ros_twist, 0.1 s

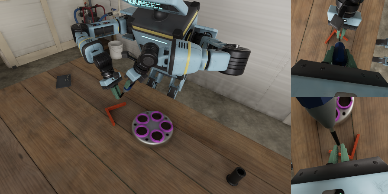R 488 -11 128, 1 42 -91, 100 0 1, 10. L 488 71 250, 0 -49 -87, -100 4 -3, 33. Base. Camera 962 460 713, -63 -39 -67, -56 83 4

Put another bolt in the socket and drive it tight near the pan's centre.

right_twist: {linear: {x: 0.000, y: 0.000, z: 0.000}, angular: {x: 0.00, y: 0.00, z: 0.00}}
right_gripper: {position: 0.010}
left_twist: {linear: {x: 0.000, y: 0.000, z: 0.000}, angular: {x: 0.00, y: 0.00, z: 0.00}}
left_gripper: {position: 0.000}
cmd_vel: {linear: {x: 0.000, y: 0.000}, angular: {z: 0.00}}
